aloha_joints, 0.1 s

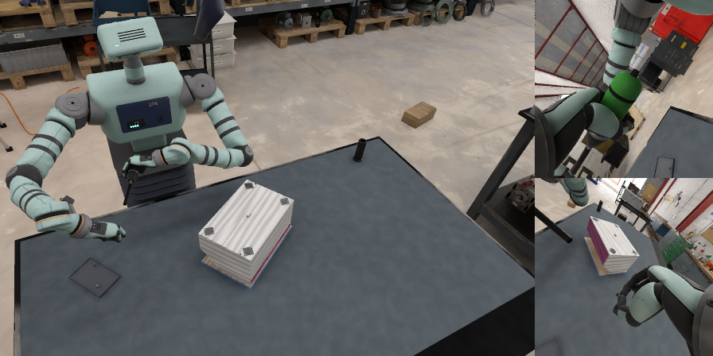R joints 71 50 -36 68 136 -106 -3, 568 -201 274, -20 6 -98, 33 94 -1, 0, tips 16 35 90, 16 45 91, 5 38 53. L joints 51 25 -44 122 93 -59 -9, 314 -117 271, 2 -60 -80, 23 78 -58, 0, tips 13 -34 103, 17 -39 104, 4 -37 101. Torso joints 248. Base. Camera 1314 -112 1151, -64 34 -69, 42 90 5
[0.894, 0.437, -0.763, 2.138, 1.623, -1.025, -0.159, 0.00, 0.013, -0.034, 0.103, 0.017, -0.039, 0.104, 0.004, -0.037, 0.101, 1.240, 0.874, -0.627, 1.192, 2.379, -1.857, -0.059, 0.00, 0.016, 0.035, 0.090, 0.016, 0.045, 0.091, 0.005, 0.038, 0.053, 0.248, 0.000, 0.000, 0.000]

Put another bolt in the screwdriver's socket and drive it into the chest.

[0.898, 0.439, -0.763, 2.139, 1.623, -1.027, -0.153, 0.00, 0.019, -0.053, 0.095, 0.015, -0.020, 0.092, 0.004, -0.036, 0.101, 1.280, 0.871, -0.636, 1.183, 2.382, -1.857, -0.015, 0.00, 0.016, 0.039, 0.087, 0.017, 0.041, 0.088, 0.005, 0.037, 0.053, 0.248, 0.000, 0.000, 0.000]
